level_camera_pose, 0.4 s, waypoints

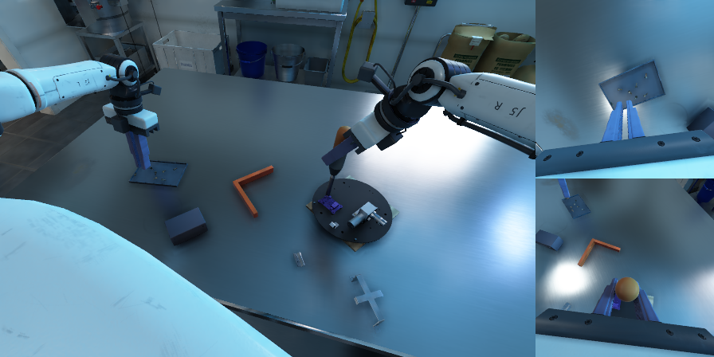R 156 396 438, -34 86 37, 74 1 67, 34. L -362 503 521, -11 98 -13, 92 5 -39, 10. Base. Head 33 47. Camera 1319, 0 74 68, 100 0 0
R539599360466586537574501567034 L410626380489598487592505461010 B500500500 E500500

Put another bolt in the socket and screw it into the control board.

R539599360466586537574500568000 L413628379501598481600500507010 E499500
